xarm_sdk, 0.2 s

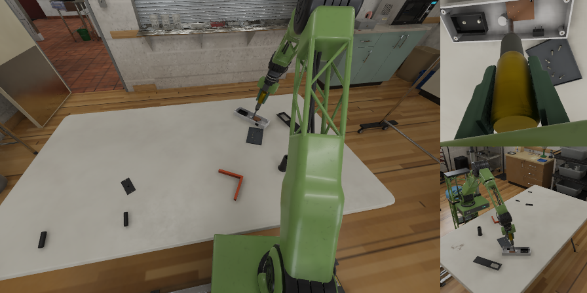R 930 -22 165, -1 23 -97, -51 -84 -20, 34. Base. Head 2 48. Camera 18 197 746, 67 2 -74, 3 -100 0
arm.set_servo_cartesian([929.6, -21.9, 165.2, -168.6, 7.3, -29.6])
arm.set_gripper_position(279)
base.move(0.0, 0.0, 0.0)
head.move(1.9, 47.9)

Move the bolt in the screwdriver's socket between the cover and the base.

arm.set_servo_cartesian([933.1, -17.4, 166.0, -170.8, 7.0, -29.9])
arm.set_gripper_position(0)
base.move(0.0, -0.1, 0.0)
